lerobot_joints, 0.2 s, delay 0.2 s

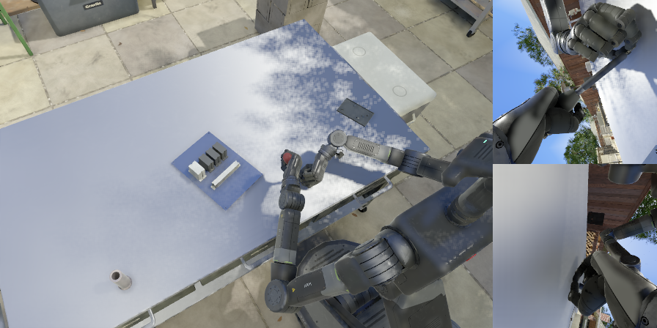R joints 44 12 -51 73 97 -71 -144, 449 96 4, 33 75 -57, -91 40 0, 0, tips 17 39 106, 19 52 108, 7 45 65, -10 42 58, -21 40 53. L joints 14 39 -28 118 18 -21 -48, 531 154 129, 95 8 -29, -15 96 -22, 0, tips 35 -63 103, 20 -36 71, 5 -35 70, -9 -30 66, -21 -29 64. Torso joints 256. Base. Camera 28 654 1244, 41 -28 -87, -50 -86 4
{"right_j1.pos": 43.9, "right_j2.pos": 12.1, "right_j3.pos": -51.0, "right_j4.pos": 72.5, "right_j5.pos": 96.8, "right_j6.pos": -71.0, "right_j7.pos": -144.0, "right_grip.pos": 0, "right_thumb_x.pos": 17.4, "right_thumb_y.pos": 39.2, "right_thumb_z.pos": 106.3, "right_index_x.pos": 19.0, "right_index_y.pos": 52.1, "right_index_z.pos": 107.8, "right_middle_x.pos": 6.9, "right_middle_y.pos": 44.9, "right_middle_z.pos": 64.9, "right_ring_x.pos": -9.9, "right_ring_y.pos": 41.9, "right_ring_z.pos": 58.1, "right_little_x.pos": -21.3, "right_little_y.pos": 40.4, "right_little_z.pos": 53.0, "left_j1.pos": 14.2, "left_j2.pos": 38.5, "left_j3.pos": -27.6, "left_j4.pos": 117.7, "left_j5.pos": 18.4, "left_j6.pos": -21.2, "left_j7.pos": -48.1, "left_grip.pos": 0, "left_thumb_x.pos": 35.3, "left_thumb_y.pos": -62.6, "left_thumb_z.pos": 103.3, "left_index_x.pos": 19.7, "left_index_y.pos": -35.8, "left_index_z.pos": 70.7, "left_middle_x.pos": 5.2, "left_middle_y.pos": -34.6, "left_middle_z.pos": 70.3, "left_ring_x.pos": -9.2, "left_ring_y.pos": -30.4, "left_ring_z.pos": 65.6, "left_little_x.pos": -21.2, "left_little_y.pos": -29.2, "left_little_z.pos": 64.1, "t1.pos": 255.7, "forward.pos": 0.0, "left.pos": 0.0, "turn_left.pos": 0.0}

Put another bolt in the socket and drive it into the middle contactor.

{"right_j1.pos": 43.8, "right_j2.pos": 12.1, "right_j3.pos": -51.0, "right_j4.pos": 72.4, "right_j5.pos": 96.8, "right_j6.pos": -71.0, "right_j7.pos": -144.3, "right_grip.pos": 1, "right_thumb_x.pos": 18.2, "right_thumb_y.pos": 43.5, "right_thumb_z.pos": 104.3, "right_index_x.pos": 20.4, "right_index_y.pos": 47.4, "right_index_z.pos": 105.6, "right_middle_x.pos": 6.9, "right_middle_y.pos": 44.9, "right_middle_z.pos": 63.5, "right_ring_x.pos": -9.9, "right_ring_y.pos": 42.8, "right_ring_z.pos": 56.6, "right_little_x.pos": -21.5, "right_little_y.pos": 41.9, "right_little_z.pos": 51.5, "left_j1.pos": 16.5, "left_j2.pos": 40.8, "left_j3.pos": -27.6, "left_j4.pos": 119.1, "left_j5.pos": 20.8, "left_j6.pos": -23.2, "left_j7.pos": -47.1, "left_grip.pos": 0, "left_thumb_x.pos": 34.0, "left_thumb_y.pos": -65.3, "left_thumb_z.pos": 102.2, "left_index_x.pos": 20.7, "left_index_y.pos": -42.8, "left_index_z.pos": 55.6, "left_middle_x.pos": 6.2, "left_middle_y.pos": -44.6, "left_middle_z.pos": 56.3, "left_ring_x.pos": -10.8, "left_ring_y.pos": -42.2, "left_ring_z.pos": 56.2, "left_little_x.pos": -21.6, "left_little_y.pos": -41.0, "left_little_z.pos": 47.0, "t1.pos": 255.8, "forward.pos": 0.0, "left.pos": 0.0, "turn_left.pos": 0.0}
